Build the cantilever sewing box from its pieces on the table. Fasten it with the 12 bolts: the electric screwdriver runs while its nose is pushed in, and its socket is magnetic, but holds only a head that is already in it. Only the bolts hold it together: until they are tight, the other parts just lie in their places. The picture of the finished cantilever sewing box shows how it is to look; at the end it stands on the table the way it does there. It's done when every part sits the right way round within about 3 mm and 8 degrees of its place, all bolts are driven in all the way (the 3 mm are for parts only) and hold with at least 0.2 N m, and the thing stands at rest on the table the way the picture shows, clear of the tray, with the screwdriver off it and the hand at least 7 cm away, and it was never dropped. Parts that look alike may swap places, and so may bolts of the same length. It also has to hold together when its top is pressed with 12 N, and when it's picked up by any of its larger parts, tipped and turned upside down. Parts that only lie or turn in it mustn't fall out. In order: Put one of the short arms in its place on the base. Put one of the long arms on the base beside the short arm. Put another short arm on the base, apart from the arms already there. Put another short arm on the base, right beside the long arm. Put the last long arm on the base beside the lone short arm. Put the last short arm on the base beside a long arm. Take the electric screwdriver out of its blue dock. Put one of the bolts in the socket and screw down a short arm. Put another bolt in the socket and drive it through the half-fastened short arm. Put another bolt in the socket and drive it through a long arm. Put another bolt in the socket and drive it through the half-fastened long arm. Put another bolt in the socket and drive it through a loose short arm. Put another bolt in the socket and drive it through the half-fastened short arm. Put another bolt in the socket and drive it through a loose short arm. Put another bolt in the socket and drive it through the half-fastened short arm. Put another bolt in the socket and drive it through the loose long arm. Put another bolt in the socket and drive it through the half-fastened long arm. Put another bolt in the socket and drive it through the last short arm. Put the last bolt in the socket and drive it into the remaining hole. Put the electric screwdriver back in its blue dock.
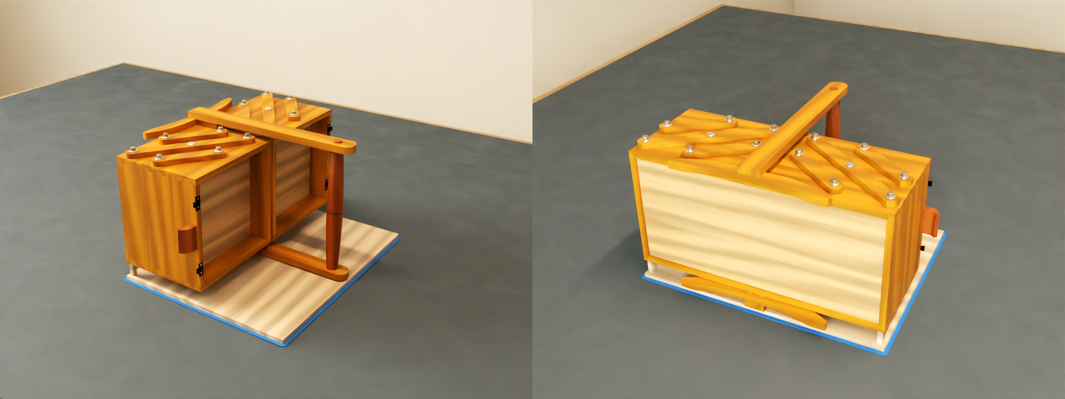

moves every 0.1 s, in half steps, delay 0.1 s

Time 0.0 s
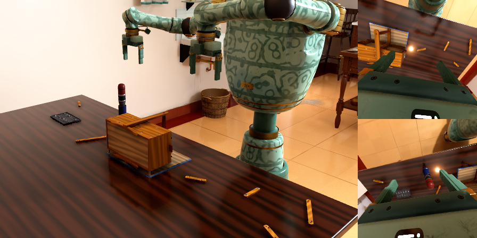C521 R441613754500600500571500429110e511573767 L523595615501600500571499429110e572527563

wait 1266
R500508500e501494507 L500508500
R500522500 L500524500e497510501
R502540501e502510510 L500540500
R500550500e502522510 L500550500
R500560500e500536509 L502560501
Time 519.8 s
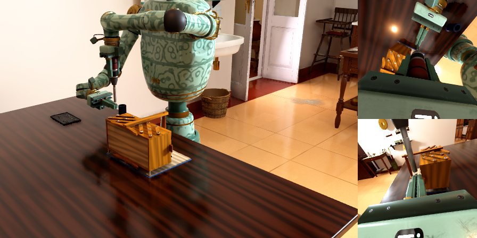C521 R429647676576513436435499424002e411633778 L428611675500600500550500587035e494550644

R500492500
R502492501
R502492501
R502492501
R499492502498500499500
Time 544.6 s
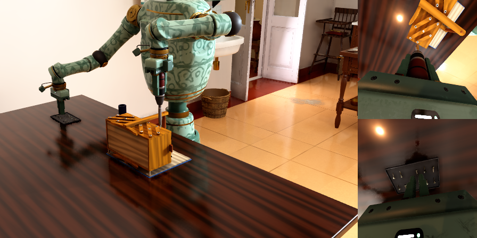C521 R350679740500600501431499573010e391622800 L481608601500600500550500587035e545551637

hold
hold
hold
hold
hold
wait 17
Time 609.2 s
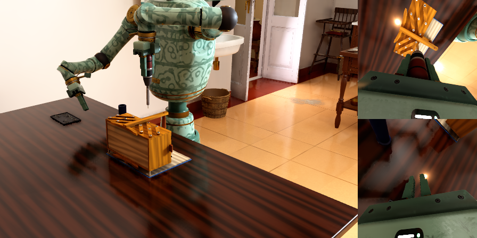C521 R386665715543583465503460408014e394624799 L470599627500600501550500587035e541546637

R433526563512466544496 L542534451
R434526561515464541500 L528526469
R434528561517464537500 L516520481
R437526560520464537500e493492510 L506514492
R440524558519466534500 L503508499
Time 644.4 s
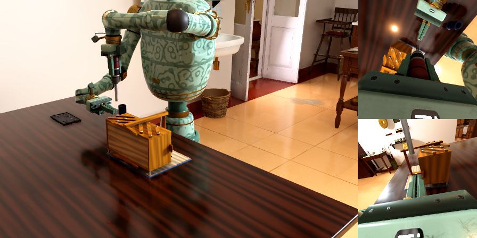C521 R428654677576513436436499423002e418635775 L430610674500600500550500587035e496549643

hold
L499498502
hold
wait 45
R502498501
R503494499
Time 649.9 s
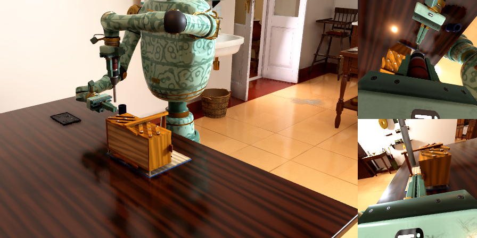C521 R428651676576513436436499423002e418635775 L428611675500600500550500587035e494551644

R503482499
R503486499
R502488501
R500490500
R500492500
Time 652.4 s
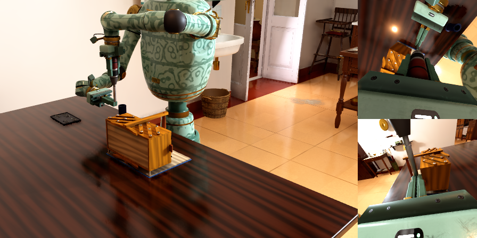C521 R429644676576512436436499423002e417634776 L428611675500600500550500587035e494550644

R502500501
hold
hold
hold
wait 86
R500500500500500500515
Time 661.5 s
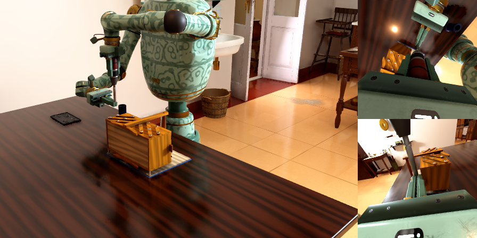C521 R429645676576512436436499423002e417634776 L428611675500600500550500587035e494550644

hold
R501500503
hold
L502494501
R498502504 L502492501
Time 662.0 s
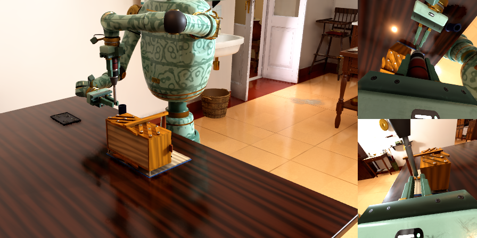C521 R429645676576512436436499423017e417634776 L429611675500600500550500587035e494551644

R494504508 L500486500
R487506514499500502500 L501478498
R480508519499500506500 L507470490
R472514526500498513500 L517464475
R463518535499496524500 L527460458
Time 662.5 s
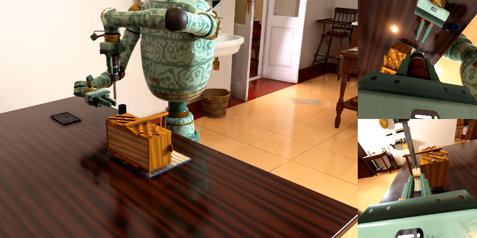C521 R425646679575515436436497423017e415634778 L429607673500600500550500587035e495548644

R453522546497494534500 L536456440
R445526553497490543500e467492535 L544458428
R440530558498486550500 L549464419
R435532559498484555503 L552474412
R434532561498482555500 L552484408
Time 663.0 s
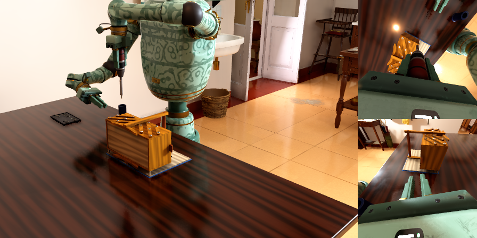C521 R412653692571540442447474419017e407633786 L440597656500600500550500586035e509543639

R432532565499480553500 L553490406
R435530564499476551494e470484530 L555494407
R436530562502474550500 L554496404
R433530563504472551500 L554498404
R432530565505470549500 L554500404
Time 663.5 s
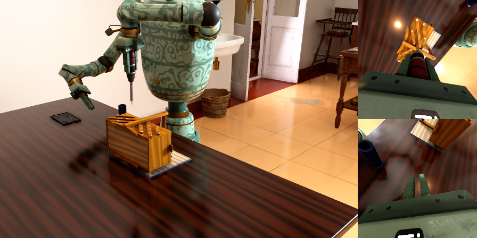C521 R394661708555570454482456412014e398628796 L453596631500600501550500587035e525543637

R432528567506468547500 L556504405
R431526564509466545500e482484518 L553510406
R428526565511464546503 L552518408
R431526564513464542500 L548526412
R430526566514462540495 L544532424
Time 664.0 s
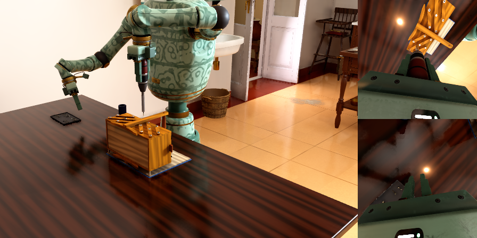C521 R376668724532591473527464411017e393623802 L467599607500600501550499587035e533545636

R430526566516462539494 L534532441
R430526566518462536500 L523526458
R437524560518466531500e497496510 L514518476
R446524551515470528500 L506512492
R462524537512478521500 L503508499
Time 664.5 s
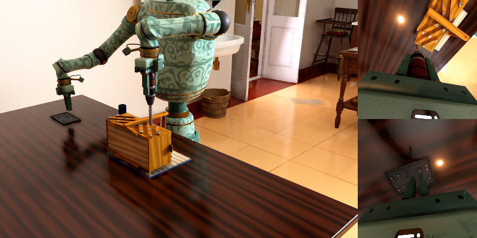C521 R358674740508600494562491422011e390620806 L473606595500600501550499587035e534550635

R476522526509486513500 L501504503
R488516514505492507500
R496510505 L499498502
R499506502
hold
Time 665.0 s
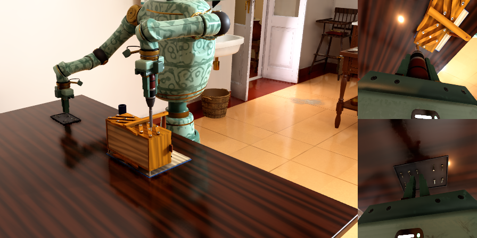C521 R354679744499600500570501429011e390620807 L473608595500600500550500587035e534550635

R502500501
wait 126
R502500501 L502498501
R502502501 L501502503
R500508500 L498506504
R500512500500498500500 L498510504
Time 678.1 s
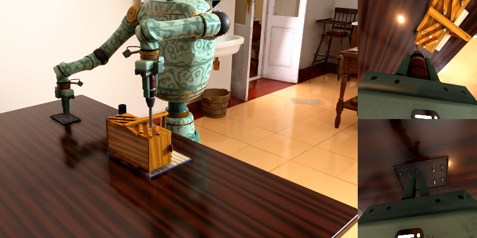C521 R354679744499600500570500429011e391621807 L473608595500600500550500587035e534551635

R500514500 L498510504
R502514501 L498508504
R502514501 L499504502
R502514501 L499502502
R499510502 L501502503
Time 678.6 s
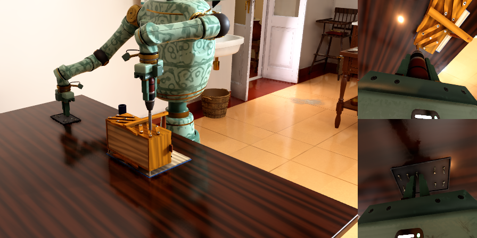C521 R354683744500600500571500429011e391622806 L473611595500600500550500587035e534552635

R500508500 L501502503
R500506500 L502502501
R502504501 L502502501
R501502503 L502502501
L502502501
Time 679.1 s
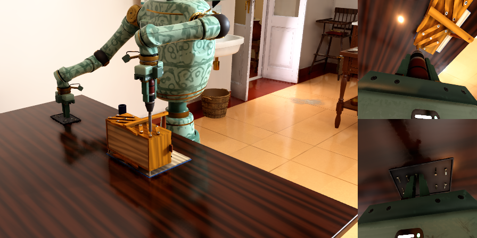C521 R354685744499600500571500429011e392622805 L473612595500600500550500587035e534553635

L500502500
hold
L499498502
R500500500500498500489
hold
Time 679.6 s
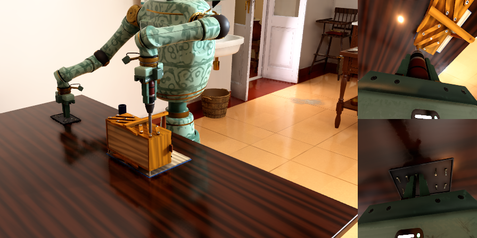C521 R354685744499600500571500429011e392622806 L473613595500600500550500587035e534553635

hold
hold
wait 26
R501496503 L502498501
R502490501500502500500 L502500501
R504484497498504499500 L502502501
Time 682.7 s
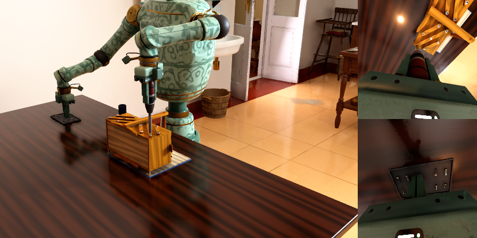C521 R354685744499600500571500430002e392622806 L473614595500600500550500587035e534553635

R509480491495506496500
R520478483494510490500
R530478475492516485500
R540480464489522481500 L501498503
R547480459488524479500
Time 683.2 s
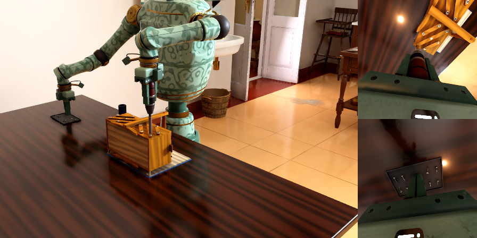C521 R358681741505600496565493425002e391622806 L473614595500600500550500587035e534553635

R549482455486526478500
R551484456486528475500
R551484456486526473500 L499498502
R551482456488526474500
R549482455491526473500e515514483
